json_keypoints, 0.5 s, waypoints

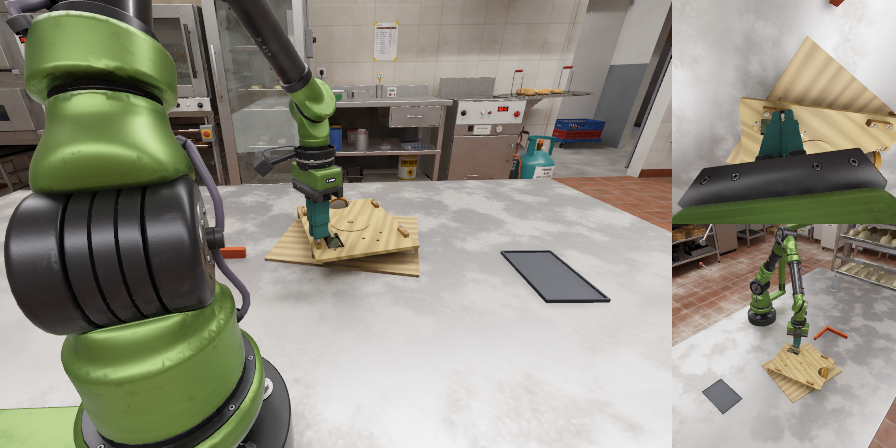R 343 -104 59, 0 -1 -100, 86 51 0, 5. Camera -174 -122 314, 90 -2 -43, -3 -100 -1
{"arm": {"points": [343.0, -103.1, 179.1, 332.3, -110.3, 59.1, 353.7, -97.6, 59.1]}}

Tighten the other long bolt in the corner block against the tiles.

{"arm": {"points": [339.3, -104.1, 178.0, 326.0, -102.9, 58.0, 351.9, -106.7, 58.0]}}
